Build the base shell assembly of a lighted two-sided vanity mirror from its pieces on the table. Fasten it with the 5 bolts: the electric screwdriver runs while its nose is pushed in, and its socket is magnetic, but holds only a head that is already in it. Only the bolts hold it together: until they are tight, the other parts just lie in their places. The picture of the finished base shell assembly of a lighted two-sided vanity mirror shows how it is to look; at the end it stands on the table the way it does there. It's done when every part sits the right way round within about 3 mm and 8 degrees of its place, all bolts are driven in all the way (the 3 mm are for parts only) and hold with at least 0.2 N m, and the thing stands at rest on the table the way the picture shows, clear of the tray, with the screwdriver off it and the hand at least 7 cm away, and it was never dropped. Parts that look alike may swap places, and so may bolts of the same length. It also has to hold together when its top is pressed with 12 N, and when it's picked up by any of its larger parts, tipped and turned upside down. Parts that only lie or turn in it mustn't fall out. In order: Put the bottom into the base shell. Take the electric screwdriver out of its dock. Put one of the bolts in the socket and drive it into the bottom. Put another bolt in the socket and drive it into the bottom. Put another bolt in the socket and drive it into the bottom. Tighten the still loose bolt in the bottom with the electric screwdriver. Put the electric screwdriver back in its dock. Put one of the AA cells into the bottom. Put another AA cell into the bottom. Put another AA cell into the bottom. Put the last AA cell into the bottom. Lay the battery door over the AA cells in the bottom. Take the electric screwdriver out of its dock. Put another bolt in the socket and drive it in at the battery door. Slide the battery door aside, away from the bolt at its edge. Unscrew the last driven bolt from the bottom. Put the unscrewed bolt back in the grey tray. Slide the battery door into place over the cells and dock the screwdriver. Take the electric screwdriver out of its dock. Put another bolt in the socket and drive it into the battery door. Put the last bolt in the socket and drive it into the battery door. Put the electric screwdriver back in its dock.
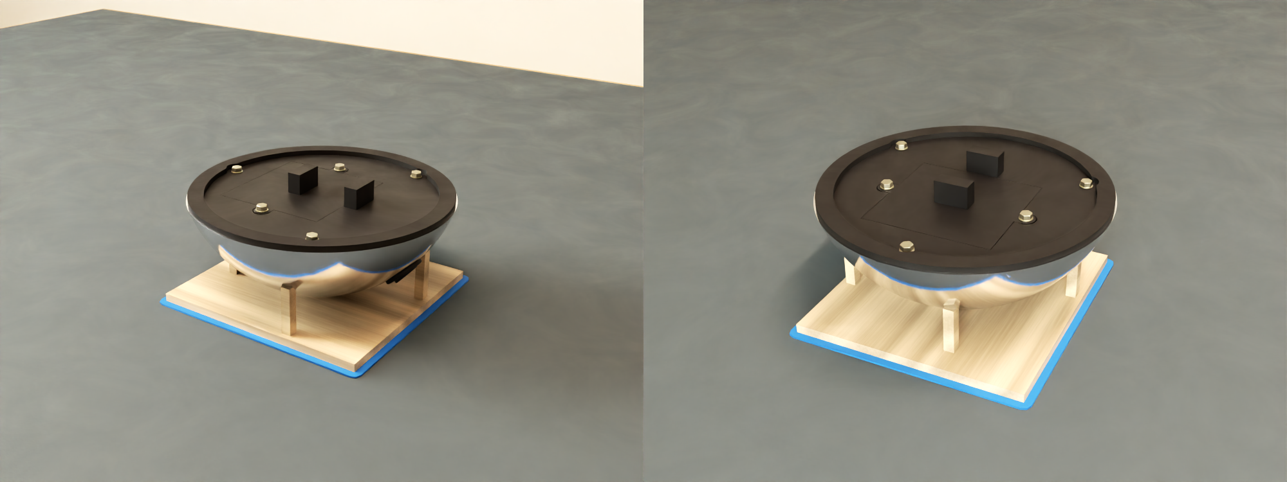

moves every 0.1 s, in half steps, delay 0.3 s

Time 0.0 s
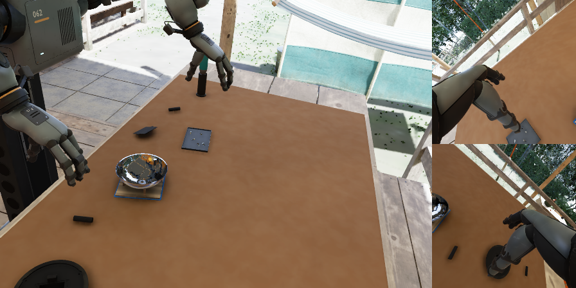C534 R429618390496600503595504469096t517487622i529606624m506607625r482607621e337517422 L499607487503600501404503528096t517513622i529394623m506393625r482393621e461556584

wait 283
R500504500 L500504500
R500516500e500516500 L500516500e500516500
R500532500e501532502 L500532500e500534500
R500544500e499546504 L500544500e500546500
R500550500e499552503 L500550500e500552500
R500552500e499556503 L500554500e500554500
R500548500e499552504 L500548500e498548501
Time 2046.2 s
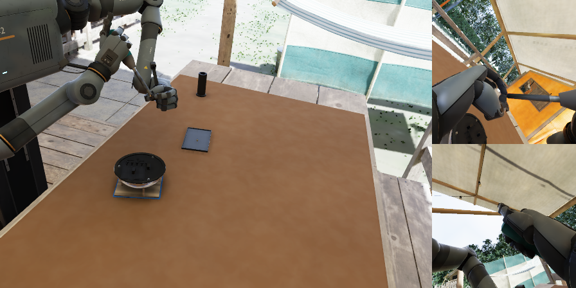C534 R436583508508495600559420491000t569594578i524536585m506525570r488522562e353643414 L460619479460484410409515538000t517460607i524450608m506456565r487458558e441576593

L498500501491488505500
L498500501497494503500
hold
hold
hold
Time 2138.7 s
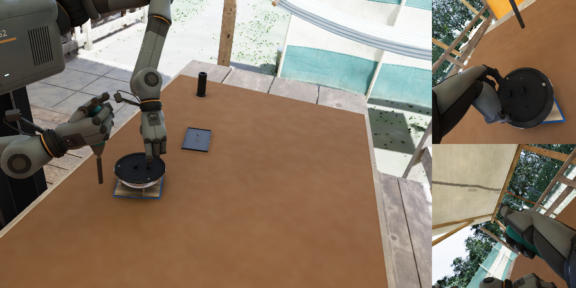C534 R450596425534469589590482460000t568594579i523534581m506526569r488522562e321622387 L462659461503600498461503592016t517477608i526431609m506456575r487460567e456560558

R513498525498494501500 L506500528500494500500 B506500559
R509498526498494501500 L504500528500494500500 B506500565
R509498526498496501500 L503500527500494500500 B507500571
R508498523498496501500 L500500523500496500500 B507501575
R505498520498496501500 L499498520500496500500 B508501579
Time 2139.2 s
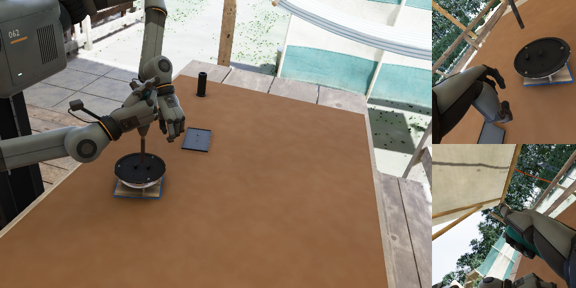C534 R469596453510469594597482483000t568594579i523534581m506526569r488522562e354622385 L472659491503600498440503580016t517477608i526431609m506456575r487460567e444561584

R502498518498496501500 L498498518500496500500 B508501581
R501498515 L497500514 B508501582
R499496509500498500500 L495500510500498500500 B508501584
R498496507 L496498508 B508501585
R498498505 B508501582
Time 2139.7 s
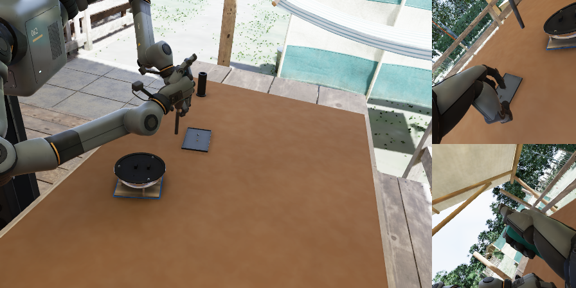C534 R483596495480469593597482515000t568594579i523534581m506526569r488522562e396622394 L474659532503600499417503556016t517477608i526431609m506456575r487460567e417561612

R497498499 L499498498 B508501581
R498498494 L502498493 B507501578
R501498491498502501500 L504498492 B507501576
R500498489 L504498492500502500500 B507501571
R502498487499504498500 L507500489500504500500e515494495 B507501566
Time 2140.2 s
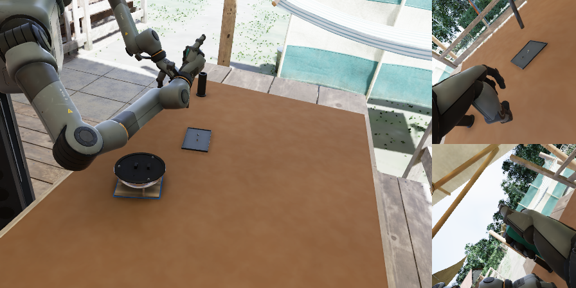C534 R483596540451468581587482545000t568594579i523534581m506526569r488522562e433623415 L463659572503600500404503527016t517477608i526431609m506456575r487460567e384561629

R505498483499504498500 L512500485500504500500 B506501561
R508498480499504498500 L513498483500506500500 B505501555
R509498478500504500500 L513498483 B504501549
R510496475500506500500 L517500481502506499500 B504501542
R512498474499506498500 L519500481502506499500 B504501535
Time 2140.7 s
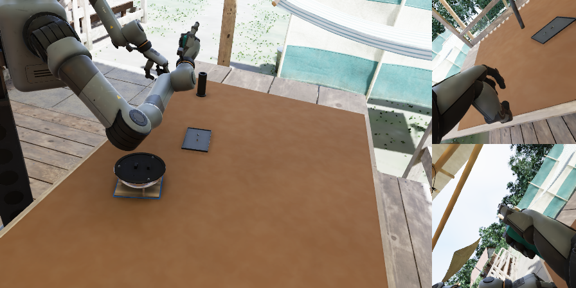C534 R475596572433469567574482565000t568594579i523534581m506526569r488522562e456622439 L447659597503600501400503503017t517477608i526431609m506456575r487460567e357560634

R515498476499506498500 L520500480500506500500 B503500526
R516498473499506498500 L524500479500506500500 B501500518
R515498469499508498500 L524498477500508500500 B500500511
R515496469500508500500 L523496475500508500500
R512498474498506501500 L520498480499506498500
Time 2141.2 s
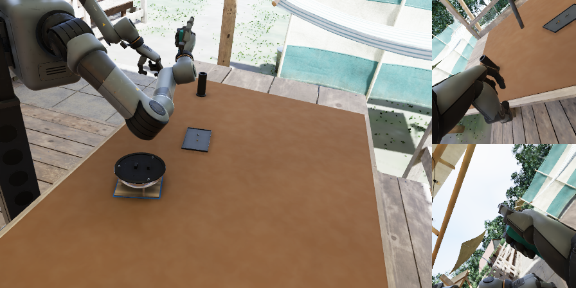C534 R470596584427468560567482572000t568594579i523534581m506526569r488522562e464621450 L439659607503600502400503493017t517477608i526431609m506456575r487460567e346560633

R510498481 L516500486499504498500
R507500489499502498500 L508500493500502500500
R502498495 L505500496
hold
hold
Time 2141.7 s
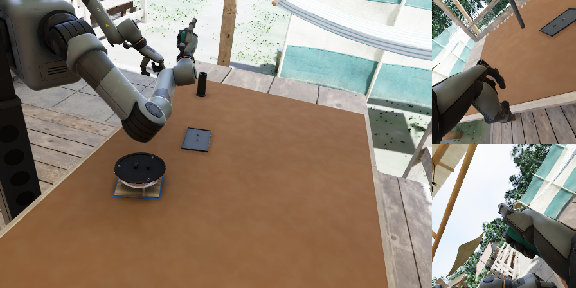C534 R472596579429469563570482570000t568594579i523534581m506526569r488522562e462620445 L443659604503600501400503497017t517477608i526431609m506456575r487460567e350561632

L498498501
Le501494497
hold
hold
hold
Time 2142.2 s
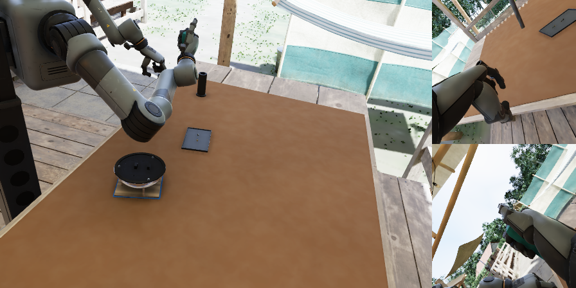C534 R473596579429469563570482569000t568594579i523534581m506526569r488522562e462620445 L444658603503600501400503497017t517477608i526431609m506456575r487460567e351561632

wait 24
R499484503 L497486503502496499500
R501468508 L495468510506490498500
R506458523 L491456522508486497500
R510456541499498498500 L486450533509484497500
R519460559 L483444548510480499500
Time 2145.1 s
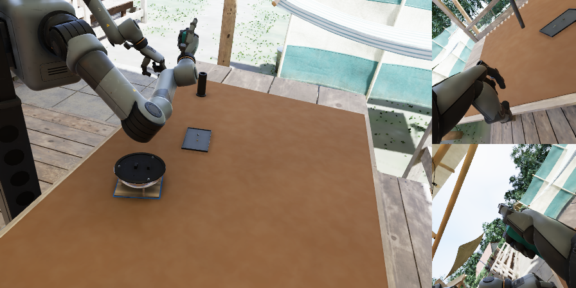C534 R473595579429469563570482569000t568594579i523534581m506526569r488522562e462620445 L444658604503600502400503496017t517477608i526431609m506456575r487460567e350559632

R524466574499498498500 L484440561510476499500
R528476584499498498500 L486438567512476498500
R530484589497498497500 L487442566511478500500
R531496593 L494448561507480502500
R530504591499500498500 L501454555505482502500e488488496
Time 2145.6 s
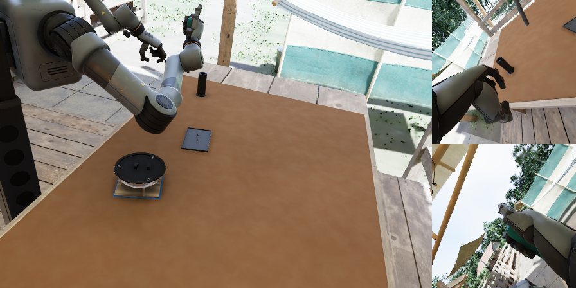C534 R477585592428469562569481570000t568594579i523534581m506526569r488522562e470619458 L441644614505599511402507479017t517477608i526431609m506456575r487460567e341552630

R529516587499500498500 L505460549506484504500
R526524584 L506468540505486507500
R524530572497500499500 L508476529502488506500
R518534557 L510484516500492506500
R515536541 L505492507499496504500
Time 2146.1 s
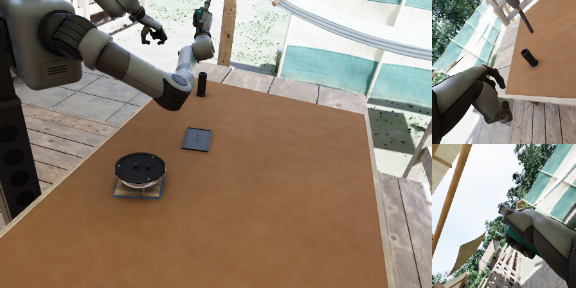C534 R485585619426469560566480572000t568594579i523534581m506526569r488522562e477613488 L440629632500598518408507461017t517477608i526431609m506456575r487460567e337545628

R510538528 L503496501
R503532516
R501528508
R501516502
hold
